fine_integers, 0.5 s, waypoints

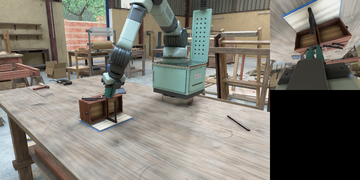R 484 -67 127, -8 -53 -85, 99 -15 0, 12. Camera 1030 668 389, -68 -69 -26, -71 70 -1
48383,-6663,12692,20589,17673,-5929,1219

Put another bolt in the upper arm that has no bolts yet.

47149,-7425,15068,20628,18212,-5472,1219
